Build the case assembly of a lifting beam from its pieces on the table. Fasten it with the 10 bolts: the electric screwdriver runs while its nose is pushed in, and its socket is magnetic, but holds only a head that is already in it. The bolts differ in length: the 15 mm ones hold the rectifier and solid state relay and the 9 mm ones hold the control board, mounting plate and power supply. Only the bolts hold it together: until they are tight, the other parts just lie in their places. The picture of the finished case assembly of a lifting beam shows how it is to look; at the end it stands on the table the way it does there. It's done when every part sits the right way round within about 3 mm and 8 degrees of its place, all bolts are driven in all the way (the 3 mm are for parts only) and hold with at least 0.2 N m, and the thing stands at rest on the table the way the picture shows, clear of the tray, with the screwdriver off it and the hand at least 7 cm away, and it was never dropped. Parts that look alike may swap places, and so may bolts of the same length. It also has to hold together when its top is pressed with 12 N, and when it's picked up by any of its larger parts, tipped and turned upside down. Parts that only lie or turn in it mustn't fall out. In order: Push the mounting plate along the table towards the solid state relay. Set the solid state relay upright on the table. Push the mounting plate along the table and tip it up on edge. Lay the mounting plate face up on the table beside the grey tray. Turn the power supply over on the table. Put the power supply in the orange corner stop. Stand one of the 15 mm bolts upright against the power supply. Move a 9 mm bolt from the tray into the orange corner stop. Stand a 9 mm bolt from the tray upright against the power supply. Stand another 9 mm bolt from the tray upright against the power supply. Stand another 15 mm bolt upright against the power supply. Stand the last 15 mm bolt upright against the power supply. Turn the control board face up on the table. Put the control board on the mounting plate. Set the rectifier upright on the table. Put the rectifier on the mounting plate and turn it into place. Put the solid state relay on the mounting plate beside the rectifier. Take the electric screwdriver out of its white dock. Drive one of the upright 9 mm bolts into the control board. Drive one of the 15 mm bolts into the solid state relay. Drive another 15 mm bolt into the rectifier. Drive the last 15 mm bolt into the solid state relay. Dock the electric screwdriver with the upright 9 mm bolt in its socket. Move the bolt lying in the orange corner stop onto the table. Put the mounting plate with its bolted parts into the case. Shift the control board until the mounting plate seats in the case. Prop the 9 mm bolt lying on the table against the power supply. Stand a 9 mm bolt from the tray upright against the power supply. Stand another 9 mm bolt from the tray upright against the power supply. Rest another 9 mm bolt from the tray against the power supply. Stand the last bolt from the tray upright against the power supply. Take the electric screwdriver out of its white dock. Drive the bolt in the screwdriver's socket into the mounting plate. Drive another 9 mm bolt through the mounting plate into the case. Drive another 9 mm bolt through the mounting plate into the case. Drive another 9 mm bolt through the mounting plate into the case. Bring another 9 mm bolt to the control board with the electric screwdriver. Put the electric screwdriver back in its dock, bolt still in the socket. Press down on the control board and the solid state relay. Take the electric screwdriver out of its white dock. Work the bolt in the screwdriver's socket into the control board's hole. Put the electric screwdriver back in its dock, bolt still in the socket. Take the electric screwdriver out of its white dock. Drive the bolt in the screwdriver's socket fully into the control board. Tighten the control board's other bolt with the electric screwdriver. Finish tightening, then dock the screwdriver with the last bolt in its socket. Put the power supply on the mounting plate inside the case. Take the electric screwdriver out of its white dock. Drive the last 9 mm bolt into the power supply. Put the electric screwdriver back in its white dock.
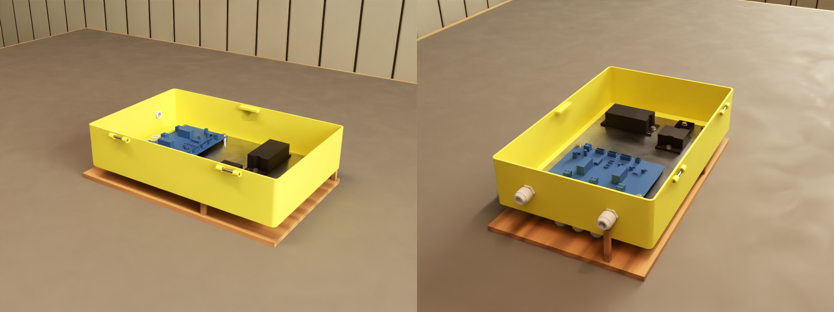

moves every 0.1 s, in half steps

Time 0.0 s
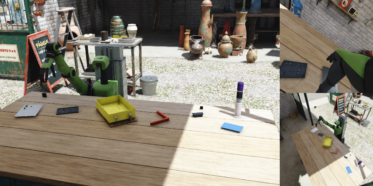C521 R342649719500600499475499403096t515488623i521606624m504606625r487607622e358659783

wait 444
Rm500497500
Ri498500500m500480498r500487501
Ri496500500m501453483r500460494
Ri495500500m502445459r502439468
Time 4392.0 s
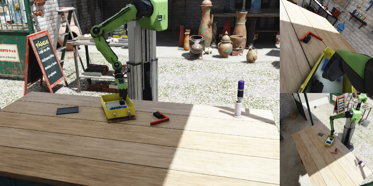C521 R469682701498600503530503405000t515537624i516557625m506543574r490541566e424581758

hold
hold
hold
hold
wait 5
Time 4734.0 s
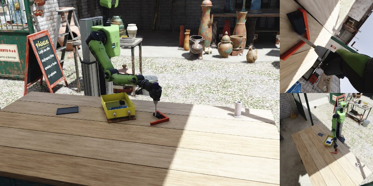C521 R521663653506512401598517508000t536565602i520536571m505535570r491531566e445656750

R498480501m500508488
R504476503
R506476504
R504484505
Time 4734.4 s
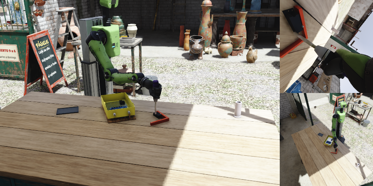C521 R521659652506512401598517508000t536565602i520536571m505535570r491531566e445655750

hold
hold
hold
hold
R503498507
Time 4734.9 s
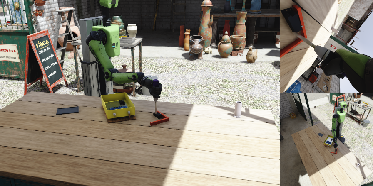C521 R521659653506512401598517508000t536565602i520536571m505535570r491531566e445655750

R509498524500496500500m501508487
R516500543500494500500
R519500553503492501500
R519498553503494501500
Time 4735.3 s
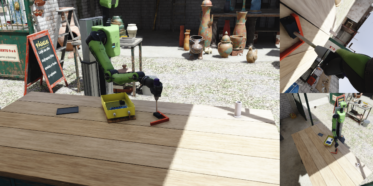C521 R524659660509512401598517511000t536565602i520536571m506535570r491531566e445659754

R518500551502494499500
R515506541502494499500m500508487
R510510526r498512484
R505510511500498500500i502510484
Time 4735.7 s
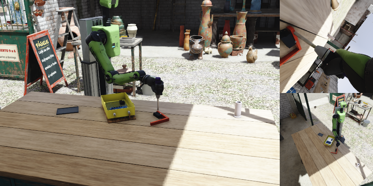C521 R527660668513512402597517515000t536565602i520536571m506535570r491531566e445663758

R502508504
R501508502
R501504502m499508487
R501504502
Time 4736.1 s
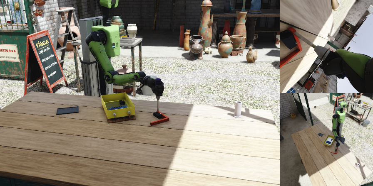C521 R527662668514512402597517516000t536565602i520536571m506535570r491531566e444663759

Rr499512484
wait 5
Rt497505498m500508488
hold
hold
hold
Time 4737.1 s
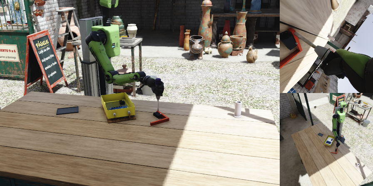C521 R527662668514512402597517516000t536565603i520536571m506535570r491531566e445663759

Ri502509483m501508487
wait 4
R500498500t498505496
R500492500
R503486488
R508480465500502500500m500508488
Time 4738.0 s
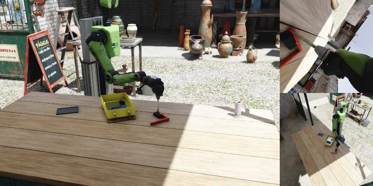C521 R527661667513512402597517515000t536566601i520536571m506535570r491531566e445662758

R512480450500504500500
R514490449500504500500
R512498464r499512485
R508496485502502499500
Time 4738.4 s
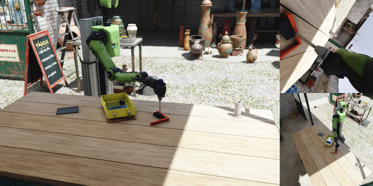C521 R529660657511512401598517512000t536566601i520536571m506535570r491531566e450654752

Rt497504498m499508487
hold
R502498504
hold
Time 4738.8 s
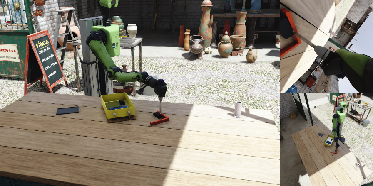C521 R530659657510512401598517512000t536566601i520536571m505535570r491531566e450654752

hold
Rt498504499
hold
hold
hold
hold
Rm500508488
hold
Rt497505497
hold
hold
Rt498505497
hold
hold
hold
Rt497505496
hold
hold
Rm501508487
Rt498504498
hold
hold
hold
Rm500508487
Rt498503498
hold
hold
Rm499508487
Rt498503499
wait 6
Ri501509483
hold
hold
Rt497504498m500508488
hold
hold
hold
hold
Ri502509483
hold
Rr498511484
Rm501508487
hold
hold
hold
hold
hold
Rm500508487
hold
hold
Rr499512485
hold
Rt498505498
hold
hold
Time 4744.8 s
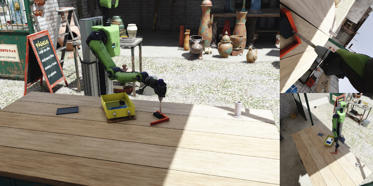C521 R530659657510512401598517512000t536566601i520536571m505535570r491531566e450653752

Ri502509483m499508488
Rt498505497
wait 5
Rm500508487
Rt498505496
hold
hold
hold
R502500504r499512485
R504502503t498504498
R504504503
R502502504500500500500
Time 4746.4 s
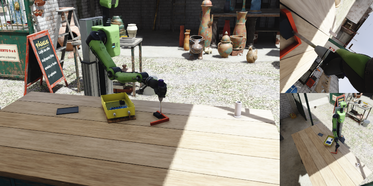C521 R530660657511512401598517513000t536566601i520536571m505535570r491531566e450653752

hold
hold
Rt498504498m501508488
R501498502
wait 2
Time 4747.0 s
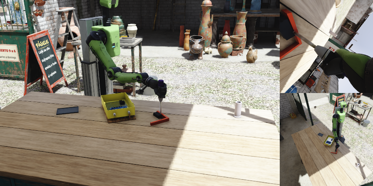C521 R530661657511511401598517513000t537565601i520536571m506535570r491531566e450654752

hold
Rm500508487
hold
Rt498504498
hold
hold
Rm499508488
R502496504
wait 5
Rt497504498
hold
hold
Rm500508487
hold
hold
R501498502
hold
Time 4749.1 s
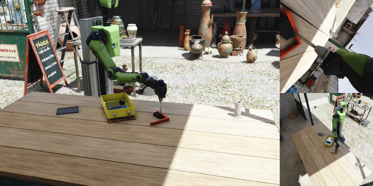C521 R530660657511511401598517513000t536565602i520536571m505535570r491531566e450654752

R501500502
R501502502t498503498
hold
R501502502
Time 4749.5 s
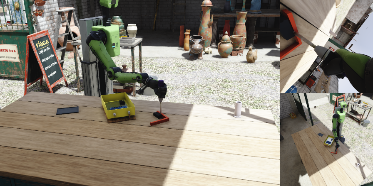C521 R530661657511511401598517513000t536565602i520536571m505535570r491531566e450654752

hold
R500504500
hold
R499506498
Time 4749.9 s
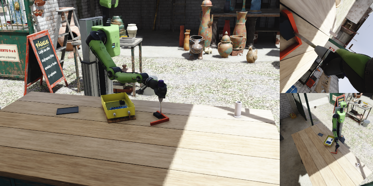C521 R530661657511512401598517513000t536565602i520536571m505535570r491531566e450653752

hold
R499508498
R499510498t498504498
hold
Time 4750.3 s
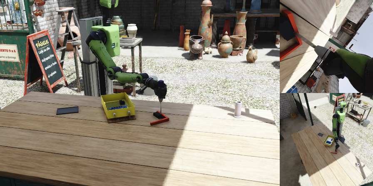C521 R530662657511512401598517513000t536565602i520536571m505535570r491531566e450653752

Rm501508488
hold
hold
R500502500500500500500
